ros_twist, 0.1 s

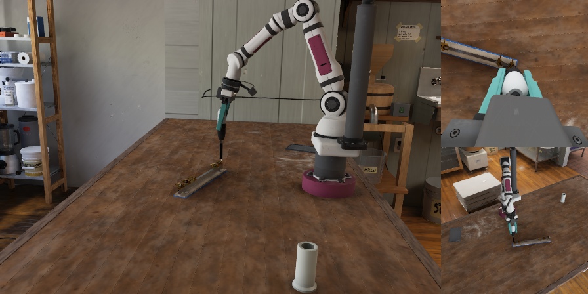R 377 -143 170, 22 -2 -97, -16 -99 -2, 30. Camera 251 1308 470, 8 -96 -25, -100 -9 2

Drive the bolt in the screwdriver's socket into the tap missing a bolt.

twist: {linear: {x: 0.000, y: 0.000, z: 0.000}, angular: {x: 0.00, y: 0.00, z: 0.00}}
gripper: {position: 0.027}
